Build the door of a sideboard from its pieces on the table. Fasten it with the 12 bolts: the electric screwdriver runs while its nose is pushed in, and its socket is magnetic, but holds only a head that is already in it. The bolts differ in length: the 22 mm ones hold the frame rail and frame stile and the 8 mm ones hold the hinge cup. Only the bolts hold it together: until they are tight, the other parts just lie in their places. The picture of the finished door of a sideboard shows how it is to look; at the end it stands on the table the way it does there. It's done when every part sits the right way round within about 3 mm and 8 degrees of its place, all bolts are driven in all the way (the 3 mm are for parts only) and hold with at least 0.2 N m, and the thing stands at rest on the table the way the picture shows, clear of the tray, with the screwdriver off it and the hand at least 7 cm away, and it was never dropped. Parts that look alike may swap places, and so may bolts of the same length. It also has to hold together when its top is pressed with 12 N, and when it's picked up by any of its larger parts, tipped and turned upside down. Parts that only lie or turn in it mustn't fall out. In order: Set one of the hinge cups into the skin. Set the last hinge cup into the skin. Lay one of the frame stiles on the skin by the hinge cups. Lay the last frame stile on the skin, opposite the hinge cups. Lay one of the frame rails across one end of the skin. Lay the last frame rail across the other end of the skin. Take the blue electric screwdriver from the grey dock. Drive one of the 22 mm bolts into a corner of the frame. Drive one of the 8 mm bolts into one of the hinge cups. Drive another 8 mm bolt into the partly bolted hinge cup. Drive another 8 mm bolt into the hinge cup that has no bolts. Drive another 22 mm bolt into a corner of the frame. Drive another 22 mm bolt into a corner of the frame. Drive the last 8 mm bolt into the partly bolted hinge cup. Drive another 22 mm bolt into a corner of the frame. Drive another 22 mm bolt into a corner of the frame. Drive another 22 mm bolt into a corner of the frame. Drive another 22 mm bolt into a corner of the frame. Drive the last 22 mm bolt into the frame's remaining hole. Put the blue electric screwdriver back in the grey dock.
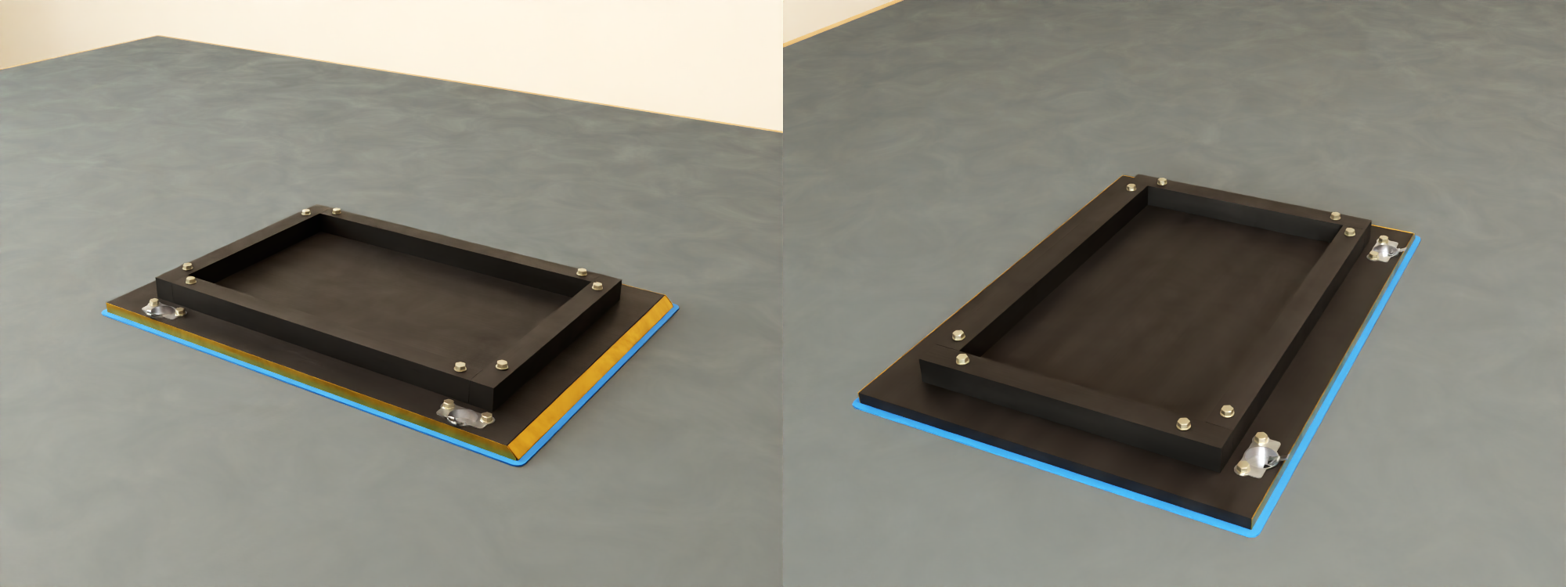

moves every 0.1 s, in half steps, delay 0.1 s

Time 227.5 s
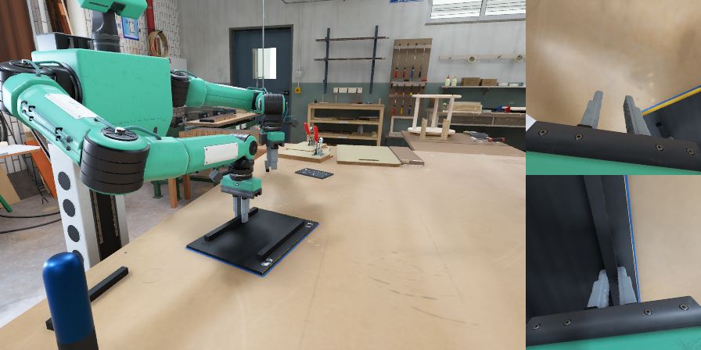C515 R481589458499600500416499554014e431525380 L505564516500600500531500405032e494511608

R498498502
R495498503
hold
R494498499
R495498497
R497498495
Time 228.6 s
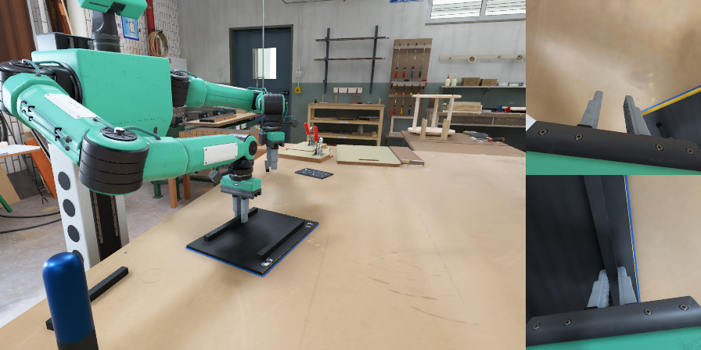C515 R481589457499600500416499554014e430525380 L505564516500600500531500405032e494511608

hold
hold
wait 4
R498496500
hold
R498498498
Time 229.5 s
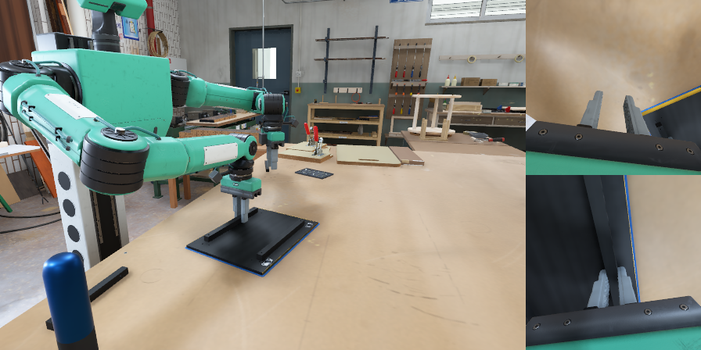C515 R481589458499600500416499554014e431525380 L505564516500600500531500405032e494511608

R500502498
R500502498
R500500500
R498498502
hold
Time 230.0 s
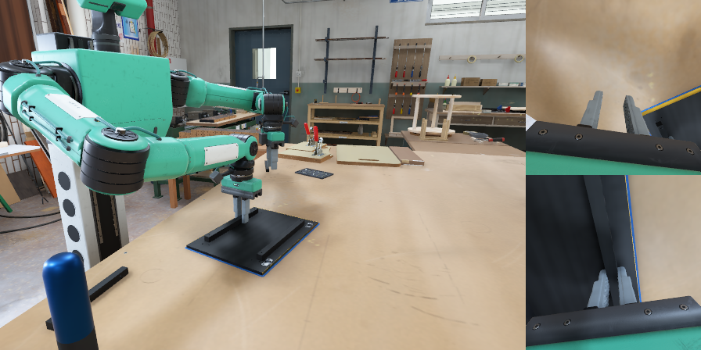C515 R481589458499600500416499554014e431525380 L505564516500600500531500405032e494511608

R496500501
R494500499
R495498497
R495498495
hold
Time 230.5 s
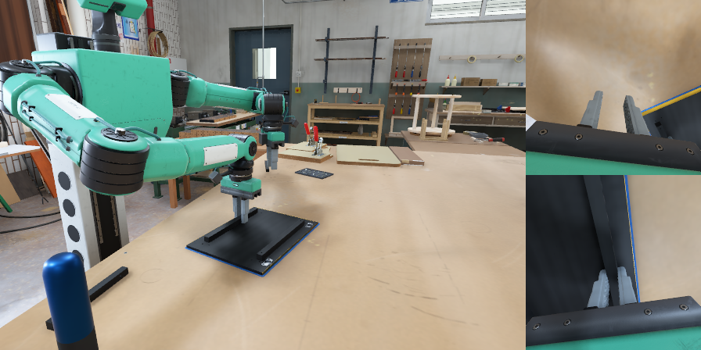C515 R481589458499600501416499554014e430525380 L505564516500600500531500405032e494511608

R497498493
hold
R496498497
R496500499498500500500
hold
hold
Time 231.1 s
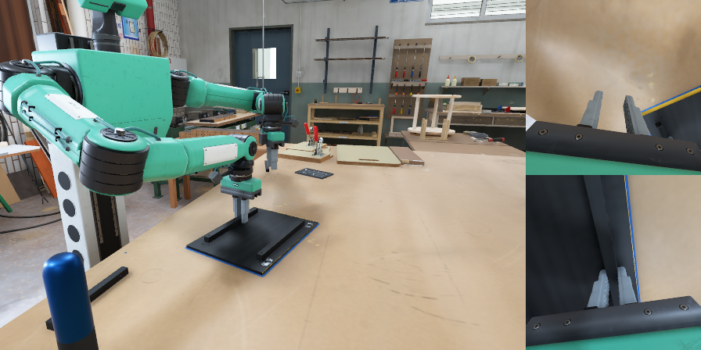C515 R481589458500600501416499554014e430525380 L505564516500600500531500405032e494511608

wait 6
R496498499500500500514
R496498499500500500513
hold
hold
hold
R498494500
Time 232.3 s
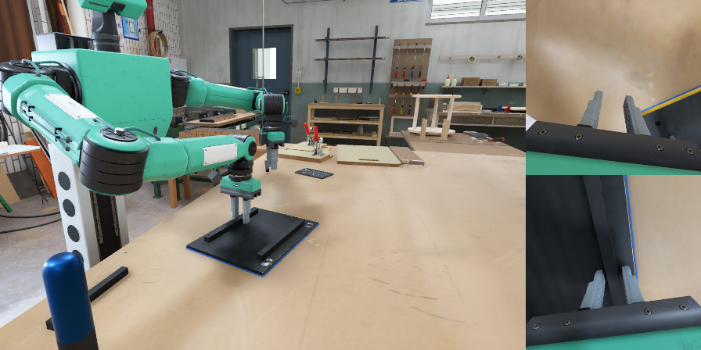C515 R481589458500600500416500554027e430525380 L505564516500600500531500405032e494511608

R498486498
R498474498
R498458500500500500508
R498432500
R498412500500502500508
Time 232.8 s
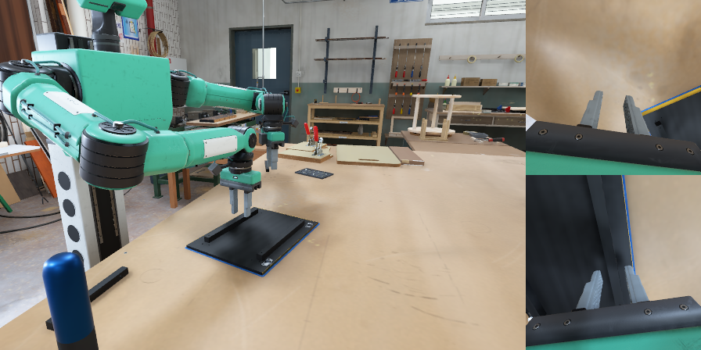C515 R481582458500600500416499554035e431523379 L505564516500600500531500405032e494511608

R498412500
R498426500
R498448500
R498468502
R498486502
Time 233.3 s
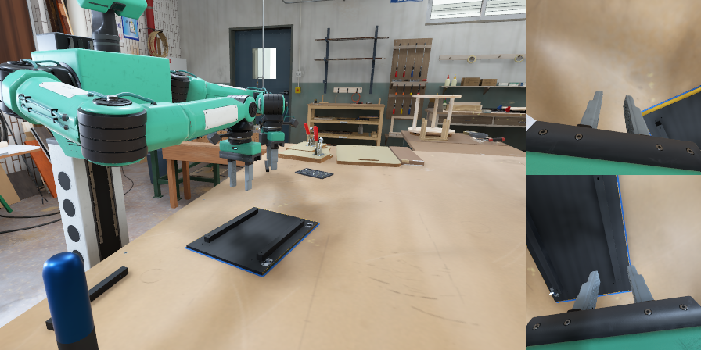C515 R481563458500600500416500555042e433512378 L505564516500600500531500405032e494511608

R496496499500498500505
hold
R498498498500500500497
hold
hold
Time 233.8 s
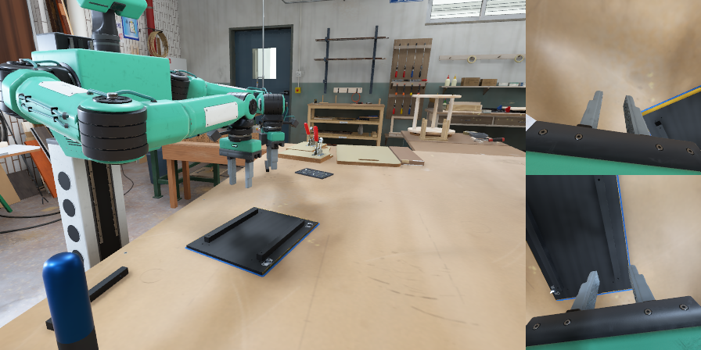C515 R481562458499600500416499554044e433511378 L505564516500600500531500405032e494511608

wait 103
R496498499
R491500492
R483502482500498500500
R472504468e475496471
R460504453500496500503
R447508436500494500500
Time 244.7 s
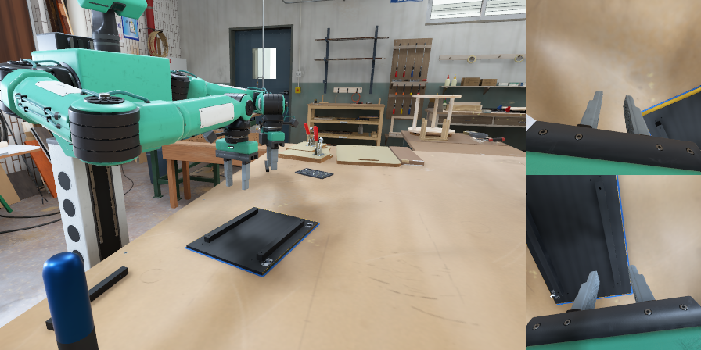C515 R478563454499600500416499554044e430511374 L505564516500600500531500405032e494511608

R437512426500494500496
R434510423500494500500
R434508423500492500495
R434508422500492500505
R435510420500494500500
